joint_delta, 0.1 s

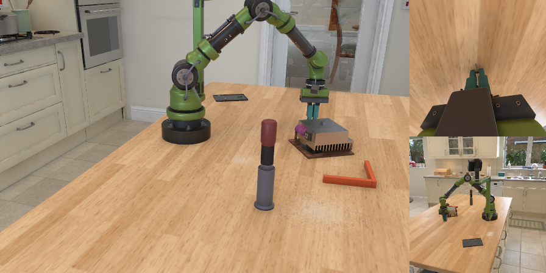R joints -20 43 17 91 -38 61 -72, 404 233 22, 2 -10 -100, 97 23 -1, 8. Camera 464 -1164 485, -30 88 -36, 95 32 0

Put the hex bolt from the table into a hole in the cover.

R471492478475459574474492
